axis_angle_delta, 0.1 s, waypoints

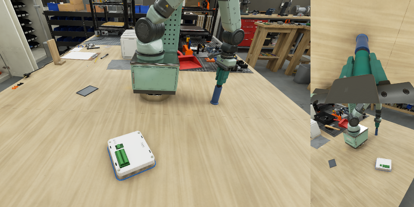R 80 360 154, -1 0 -100, 95 32 0, 34. Camera 887 24 534, -82 -2 -57, -4 100 2

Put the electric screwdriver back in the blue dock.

position: 0.1 -0.1 0.0; rotation: 0.04 -0.42 -0.91 0.3; gripper: 5.8
